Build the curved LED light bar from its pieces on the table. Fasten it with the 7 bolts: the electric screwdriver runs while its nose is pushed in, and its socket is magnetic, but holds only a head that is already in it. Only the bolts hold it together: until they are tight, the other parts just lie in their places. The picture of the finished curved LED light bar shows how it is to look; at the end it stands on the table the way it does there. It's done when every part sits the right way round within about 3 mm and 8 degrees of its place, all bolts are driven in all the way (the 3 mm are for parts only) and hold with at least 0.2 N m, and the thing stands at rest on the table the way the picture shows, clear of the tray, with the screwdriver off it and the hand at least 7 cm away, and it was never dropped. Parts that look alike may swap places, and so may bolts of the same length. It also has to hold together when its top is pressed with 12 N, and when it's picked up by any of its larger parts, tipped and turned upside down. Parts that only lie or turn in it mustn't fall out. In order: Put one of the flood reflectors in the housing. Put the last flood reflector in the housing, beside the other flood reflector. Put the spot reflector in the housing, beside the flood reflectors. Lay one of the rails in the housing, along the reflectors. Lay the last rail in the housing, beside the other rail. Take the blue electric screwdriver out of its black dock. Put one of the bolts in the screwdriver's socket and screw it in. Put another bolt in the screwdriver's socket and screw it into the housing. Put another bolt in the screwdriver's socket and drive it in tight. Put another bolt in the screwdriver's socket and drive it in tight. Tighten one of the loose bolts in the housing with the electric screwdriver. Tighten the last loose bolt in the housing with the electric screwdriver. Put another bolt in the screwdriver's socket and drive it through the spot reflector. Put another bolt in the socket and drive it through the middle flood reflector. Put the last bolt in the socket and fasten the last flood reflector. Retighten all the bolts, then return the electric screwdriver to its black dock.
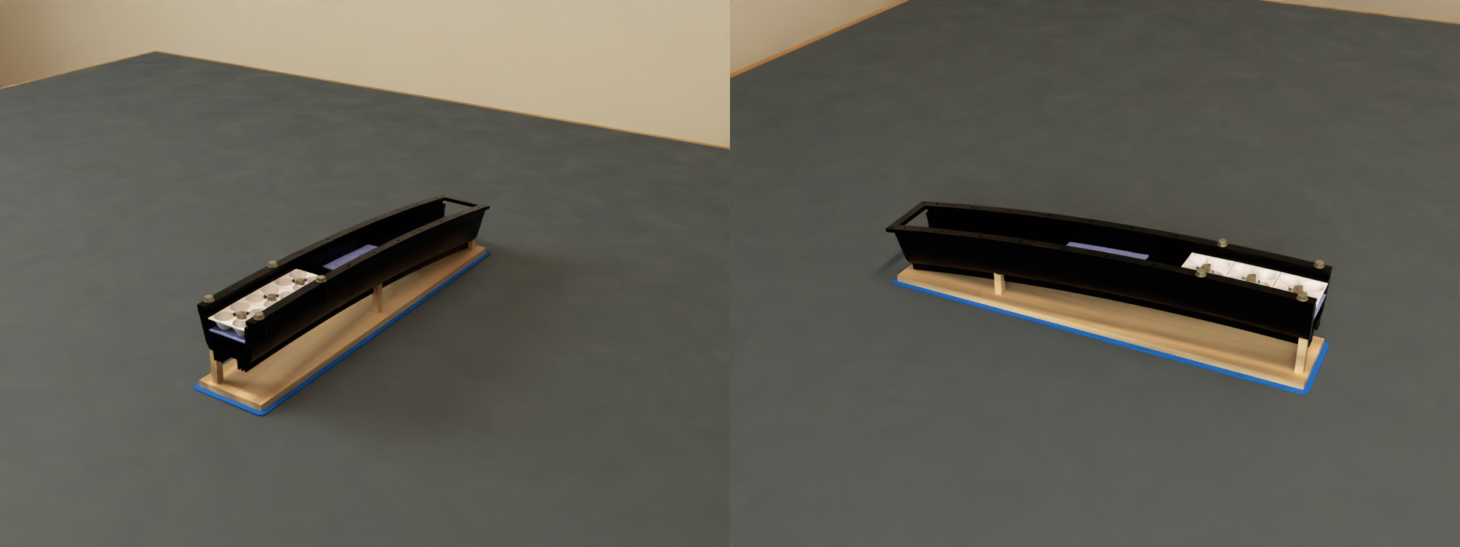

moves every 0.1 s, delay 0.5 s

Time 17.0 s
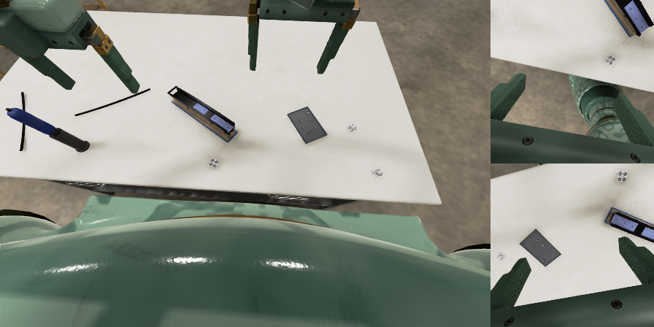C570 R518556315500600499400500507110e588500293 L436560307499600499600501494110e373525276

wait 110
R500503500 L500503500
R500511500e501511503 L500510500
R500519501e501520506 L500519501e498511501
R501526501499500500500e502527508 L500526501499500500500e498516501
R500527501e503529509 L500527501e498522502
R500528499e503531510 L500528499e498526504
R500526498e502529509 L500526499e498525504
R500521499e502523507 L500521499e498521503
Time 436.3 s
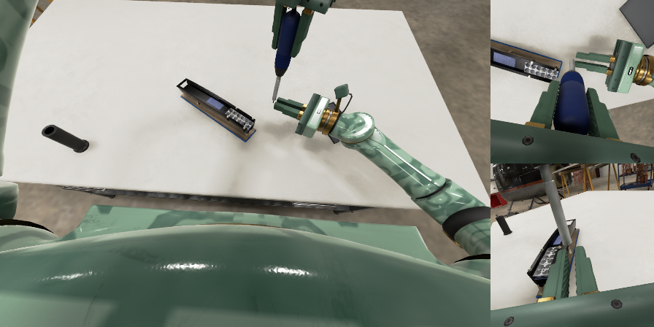C570 R526596331413512548548505587009e616586247 L519560331499600500584501445032e450510308

R537479497468512483500 L480519491
R539476496468515481508 L486515494
R540475494469517479500 L493508496
R539473494470519478508
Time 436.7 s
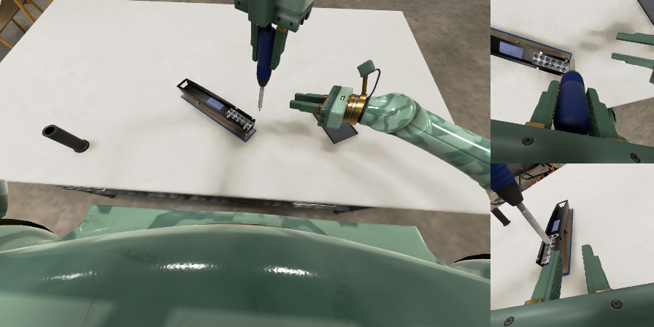C570 R538589329421544543557527577033e630561252 L507566326499600500584501445032e437512309

R539473494472521478500
R538473494475522477508
R536474495478521476500
R532475496481519477503
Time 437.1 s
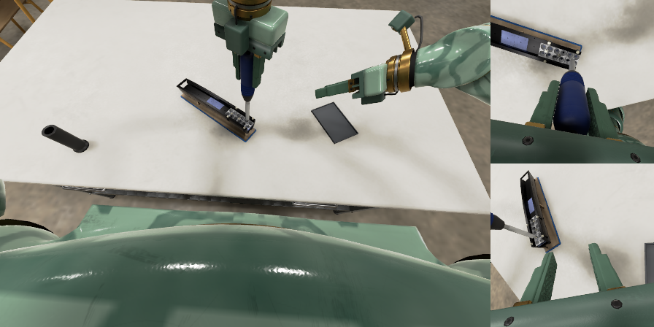C570 R555579327447579530580537547049e632547256 L502572323499600500584500445032e430516310

R526480497486516481500
R519484497491512486500 L500499499
R510491498495506492500
hold
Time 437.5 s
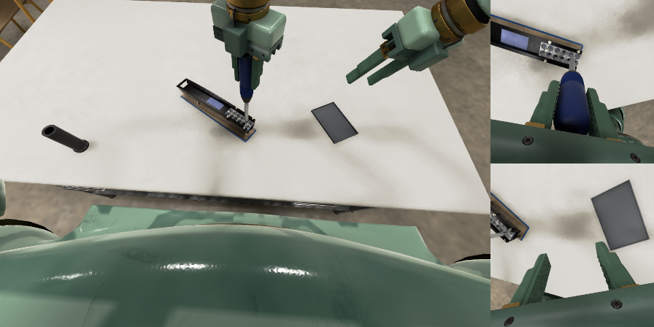C570 R571568325482598511598517509060e628535266 L502572323499600500584501445032e430516310

hold
hold
hold
hold
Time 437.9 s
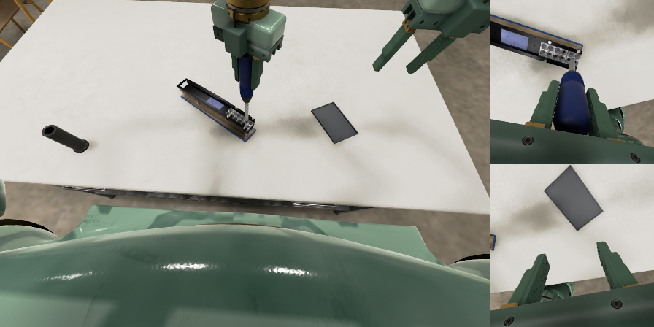C570 R578563324499600501600502493060e624526271 L502572323499600500584501445032e430516310

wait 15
L500499499
L501500499
L501501499
L501501500
L500501500
L500501499
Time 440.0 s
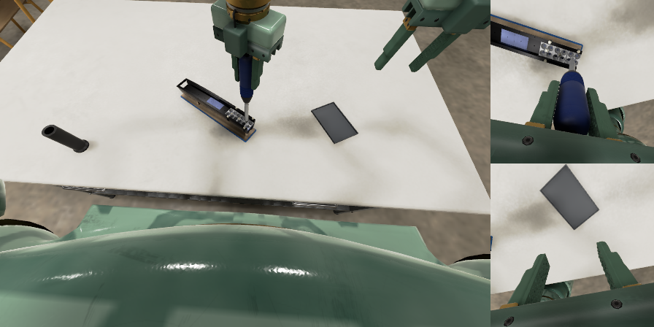C570 R578563324499600501600501493060e624526272 L502572323499600500584501445032e430516310

L499501499
hold
L500500499
L500500499
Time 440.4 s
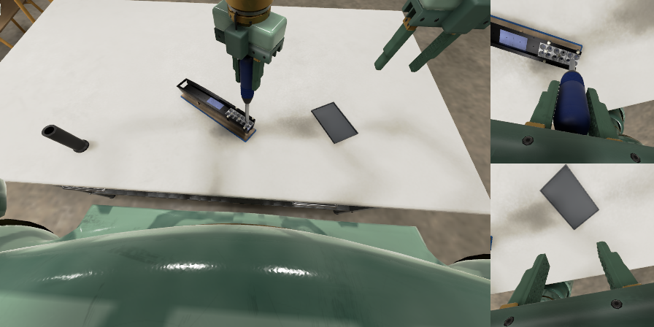C570 R578563324499600501600501493060e624526272 L502573323499600500584501445032e430517310

L500499499
hold
hold
hold
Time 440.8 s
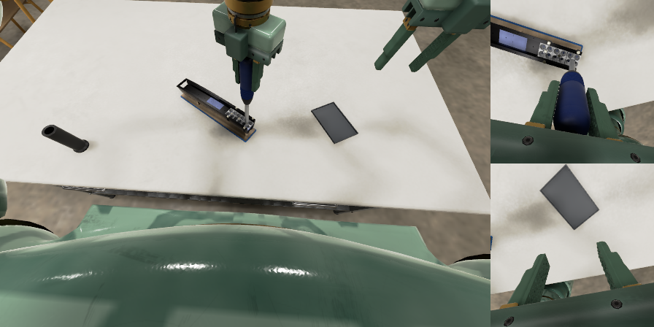C570 R578563324499600501600501493060e624526272 L502574323499600500584501445032e430517310

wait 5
L500498499
L500497499
hold
L501498499
L501499499
L500500499
hold
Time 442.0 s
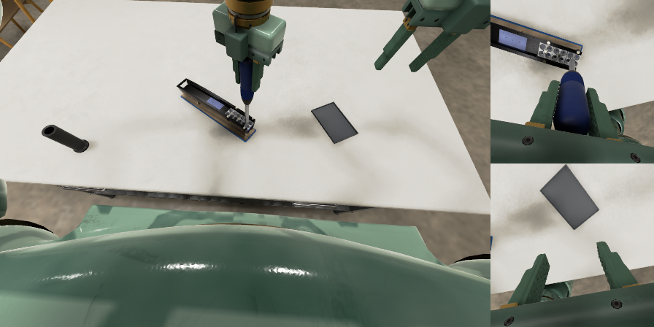C570 R578563324499600501600501493060e624526272 L502574323499600499584501445032e430517310

L499500500
L499500500
L499500500
L500500499
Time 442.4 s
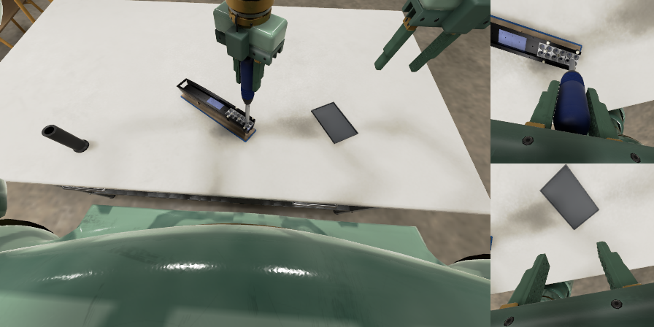C570 R578563324499600501600501493060e624526272 L502574323499600500584501445032e430517310

L500501499
L500501499
L500502500
L500502500
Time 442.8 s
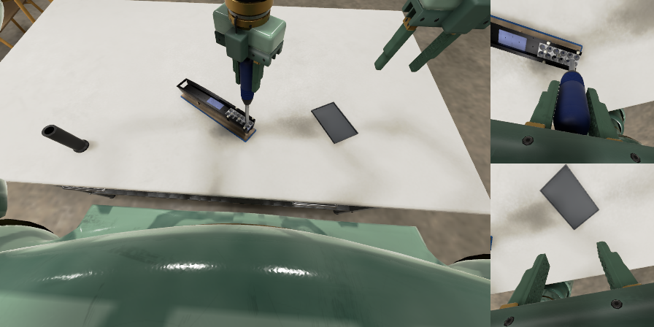C570 R578563324499600501600501493060e624526272 L502574323499600499584501445032e430518310

L499502500
L499502499
L500499499
hold
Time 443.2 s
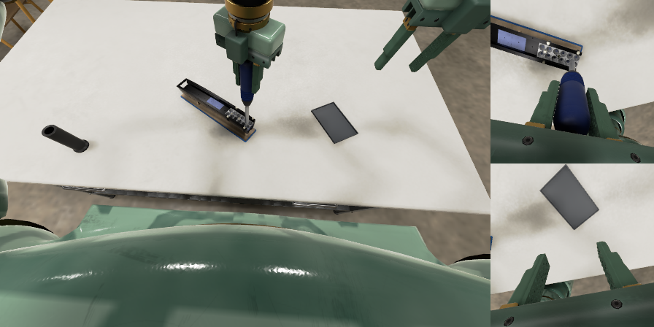C570 R578563324499600501600501493060e624526272 L502575323499600500584501445032e430518310

L500499500
hold
hold
hold
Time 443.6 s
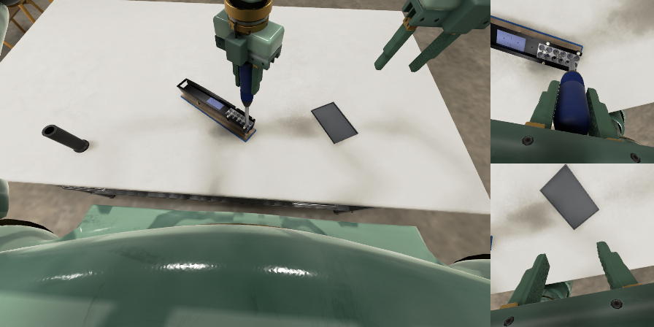C570 R578563324499600501600501493060e624526272 L502576323499600500584501445032e430519310

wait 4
L500500499
L500501499
L500502499
L500503499
L500504499
L500504500
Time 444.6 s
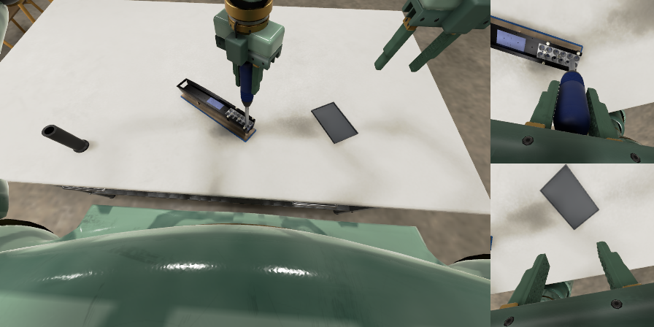C570 R578563324499600501600501493060e624526272 L502576324499600499584500445032e430519310

hold
hold
L500503499
hold
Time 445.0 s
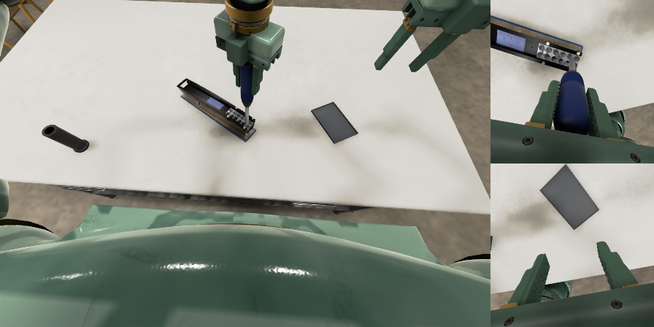C570 R578563324499600501600501493060e624526272 L502576323499600500584501445032e430519311

hold
hold
hold
hold
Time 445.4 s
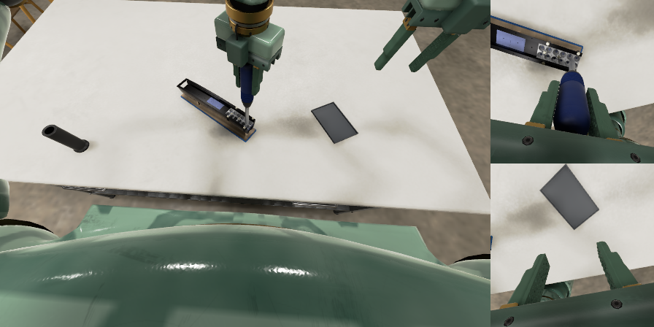C570 R578563324499600501600501493060e624526272 L502577324499600500584501445032e430519311

hold
hold
L499502500
hold
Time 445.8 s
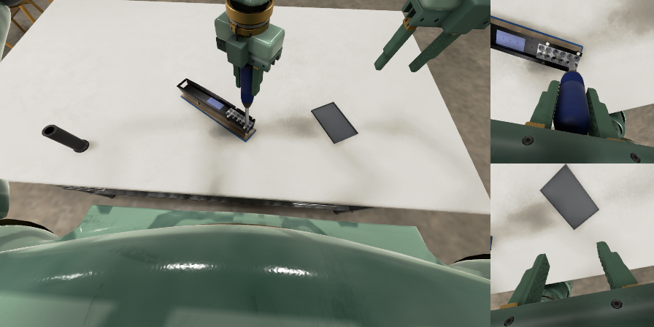C570 R578563324499600501600501493060e624526272 L502577324499600500584501445032e430519311

L499503499
hold
hold
hold
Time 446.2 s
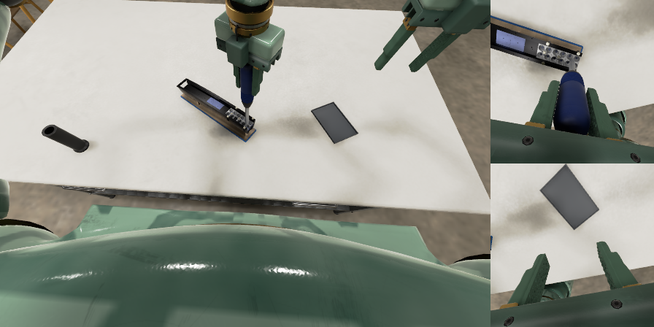C570 R578563324499600501600501493060e624526272 L502577324499600500584501445032e430519311

hold
hold
hold
hold
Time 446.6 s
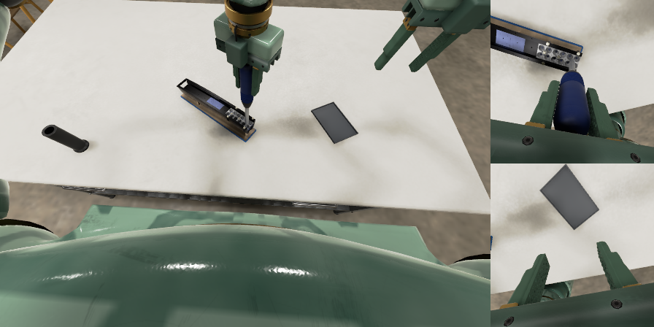C570 R578563324499600501600501493060e624526272 L502577323499600500584501445032e430519311

hold
hold
L500503499
hold
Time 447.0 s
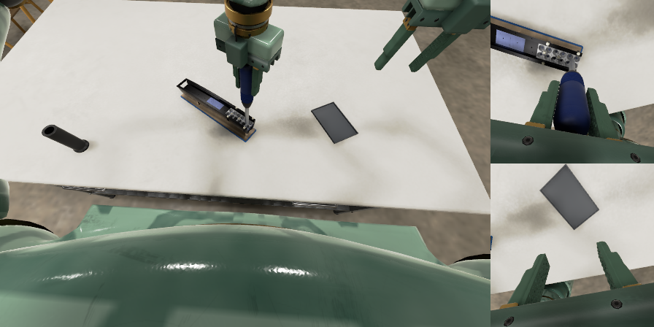C570 R578563324499600501600501493060e624526272 L502577323499600500584501445032e430519311

hold
hold
L499503500
hold
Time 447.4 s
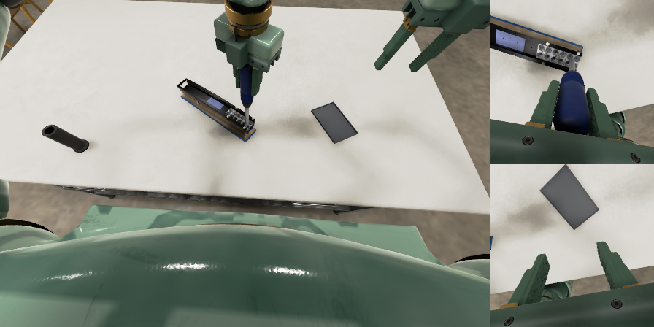C570 R578563324499600501600501493060e624526272 L502577323499600500584501445032e430519311

hold
hold
L500503499
hold
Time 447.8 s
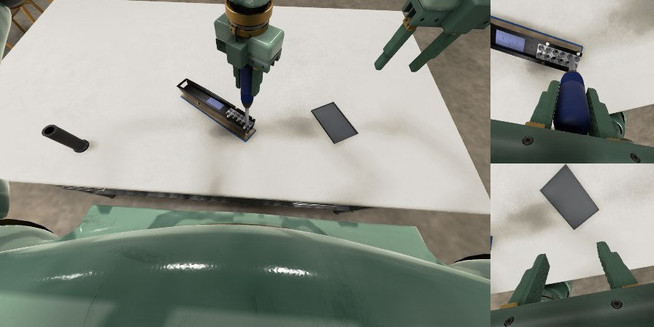C570 R578563324499600501600501493060e624526272 L502577323499600500584501445032e430519311

hold
hold
L500503500
hold
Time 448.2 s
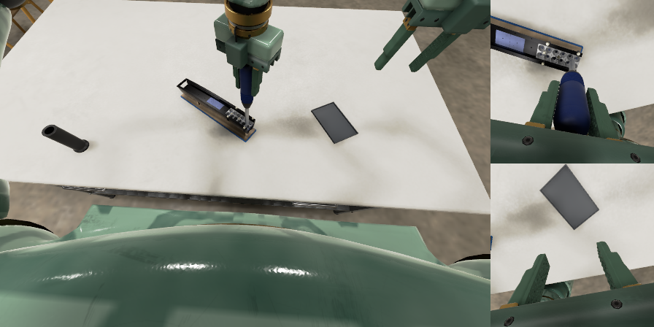C570 R578563324499600501600501493060e624526272 L502577324499600500584500445032e430520311

L500503499
hold
hold
L500503500
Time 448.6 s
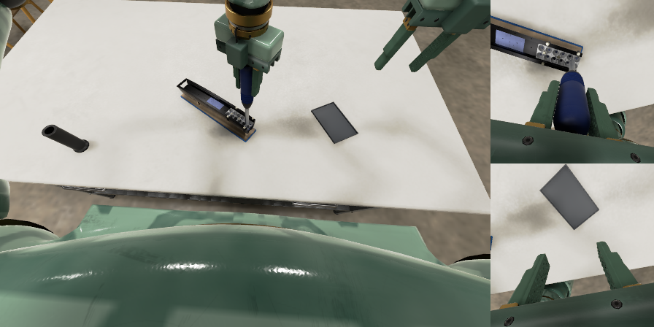C570 R578563324499600501600501493060e624526272 L502577324499600500584501445032e430520311

hold
hold
L499503499
hold
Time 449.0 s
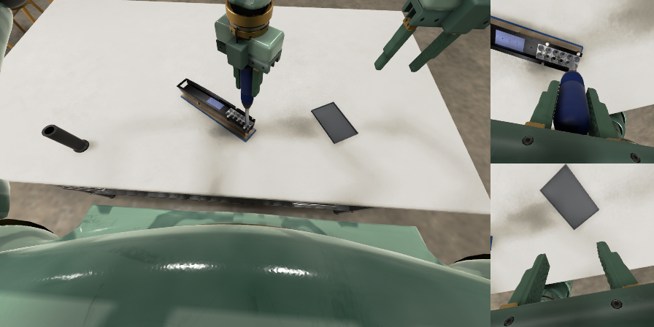C570 R578563324499600501600501493060e624526272 L502578323499600500584501445032e430520311

hold
L500504500
hold
L500503499
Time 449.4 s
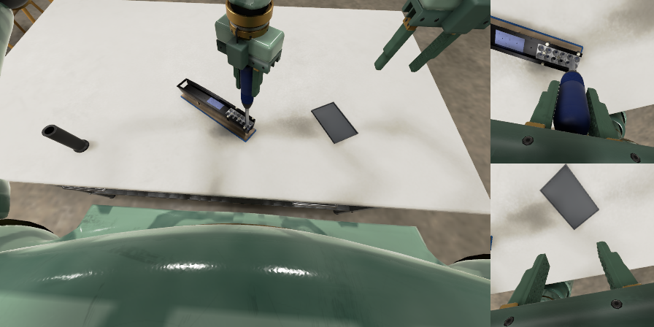C570 R578563324499600501600501493060e624526272 L502578324499600500584501445032e430520311

hold
L500503499
hold
hold
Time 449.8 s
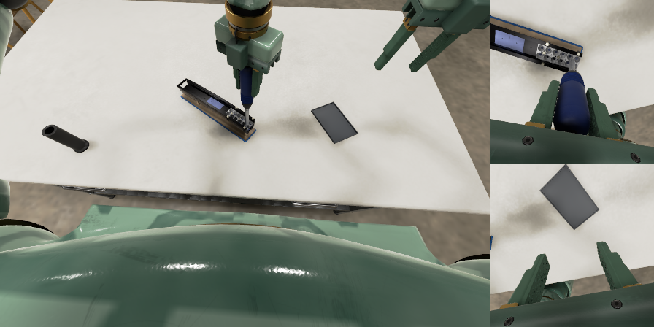C570 R578563324499600501600501493060e624526272 L502578324499600499584501446032e430520311

L500504500
hold
hold
hold
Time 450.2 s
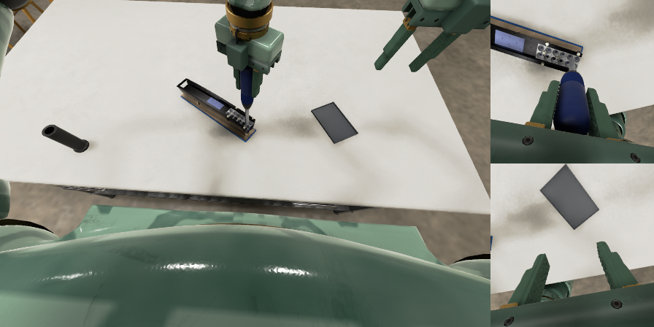C570 R578563324499600501600501493060e624526272 L502578324499600500584501445032e430520311

hold
hold
hold
hold
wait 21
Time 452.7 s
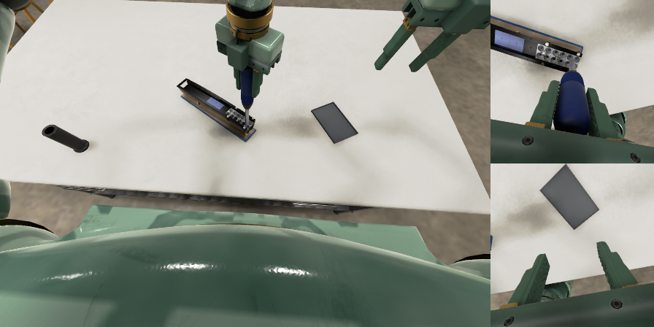C570 R578563324499600501600501493060e624526272 L502578324499600500584501445032e430520311

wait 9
L500502499
L499501499
L499500500
L499499500
L499499500
hold
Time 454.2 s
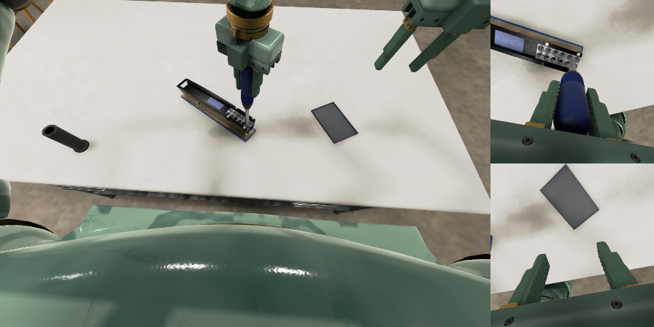C570 R578563324499600501600501493060e624526272 L502578323499600500584501445032e430520311

hold
L500502499
L500504499
L500505500
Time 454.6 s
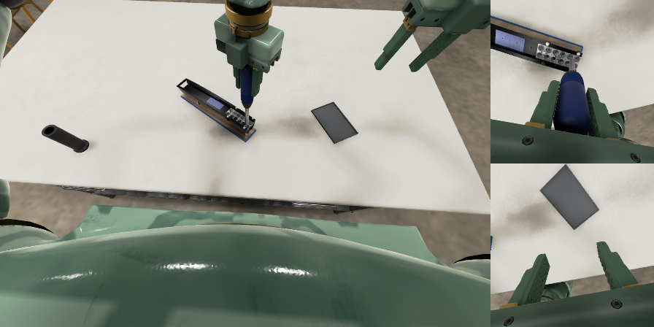C570 R578563324499600501600501493060e624526272 L502577323499600499584500445032e430519311

hold
L500504500
hold
hold
hold
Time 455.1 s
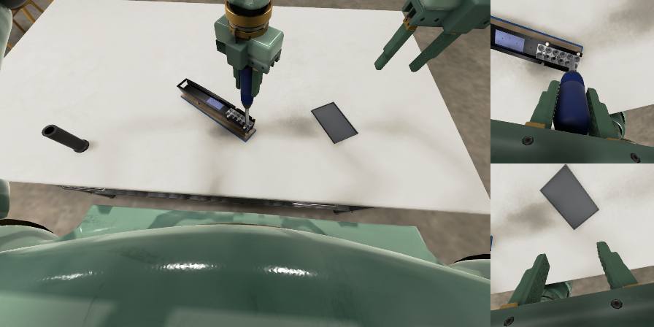C570 R578563324499600501600501493060e624526272 L502578324499600500584500446032e430520311

hold
hold
hold
hold
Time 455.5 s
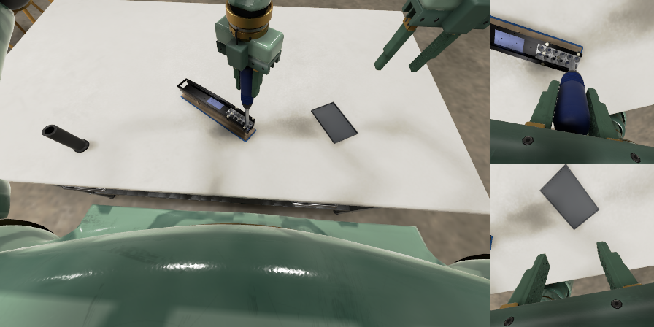C570 R578563324499600501600501493060e624526272 L502578324499600500584501445032e430520311

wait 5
L500502500
L500500500
L500497500
L500495500
L501491501
L504487503
L507486504
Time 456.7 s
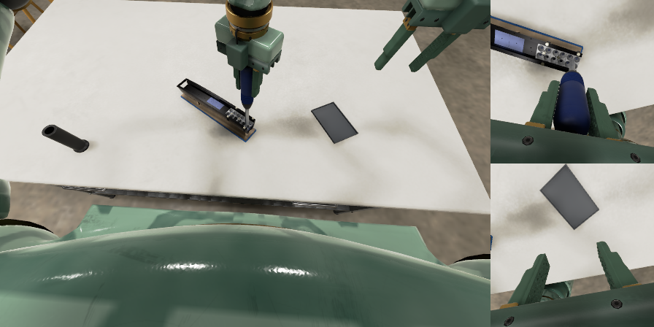C570 R578563324499600501600501493060e624526272 L502578324499600499584501445032e430520311

L509491505
L509495506
L507498505
hold
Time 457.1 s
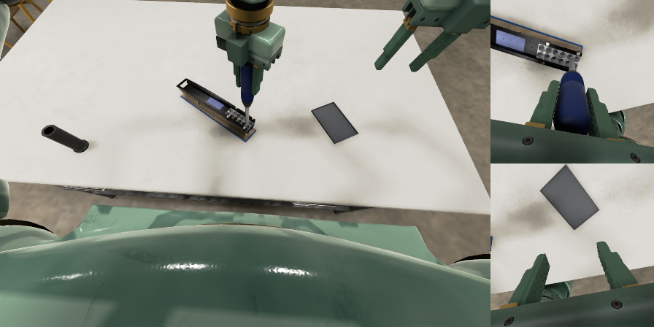C570 R578563324499600501600501493060e624526272 L503574324499600499584501445032e431518310

hold
L500499499
hold
hold
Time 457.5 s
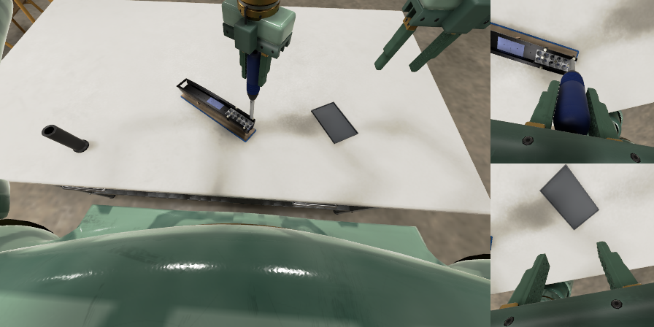C570 R578563324499600501600501493060e624526271 L506573327499600499584501445032e435517310

hold
hold
hold
hold
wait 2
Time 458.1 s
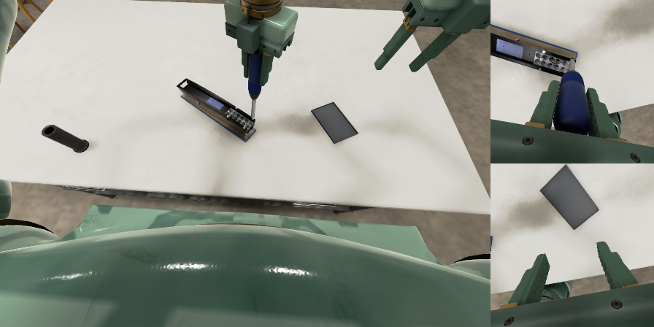C570 R578563324499600501600501493060e624526272 L506573327499600500584501445032e435517310

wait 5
L500499499
L500500499
L500501499
L500501499
L499502499
L499503499
L499503499
L500503499
L500505499
L500506500
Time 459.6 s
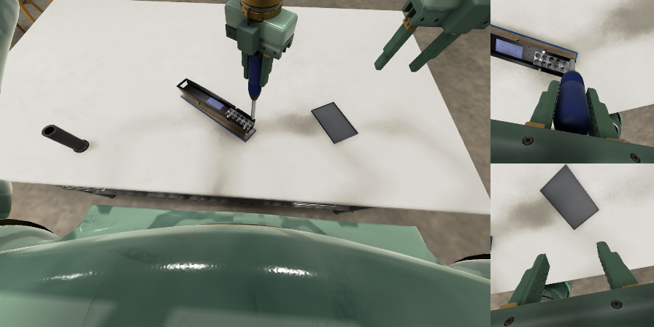C570 R578563324499600501600501493060e624526272 L507574327499600500584501445032e435518311

L500506500
hold
hold
L500505500
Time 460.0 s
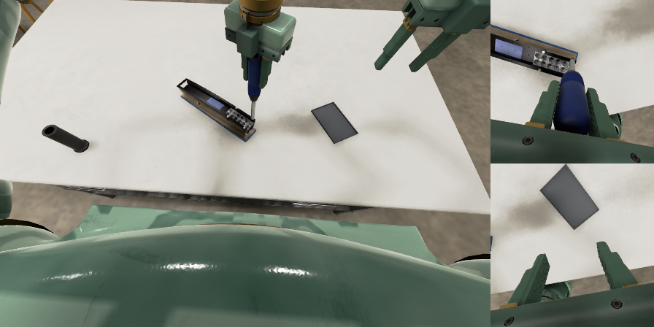C570 R578563324499600501600501493060e624526272 L506575327499600500584501445032e435518311

L500503499
hold
L499503500
hold
